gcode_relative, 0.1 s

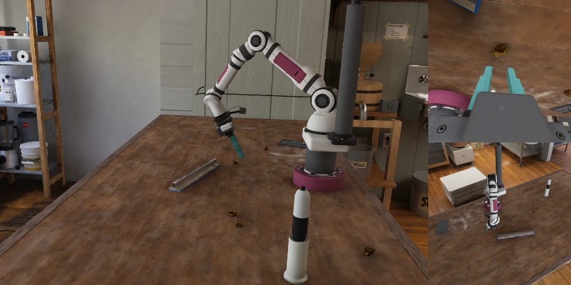R 272 -180 39, -47 -1 -88, 3 -100 -1, 26. Camera 251 1308 470, 8 -96 -25, -100 -9 2

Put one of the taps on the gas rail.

G91 G1 X1.4 Y-0.5 Z-0.2 A0.4 B-1.8 C7.4 S25.8
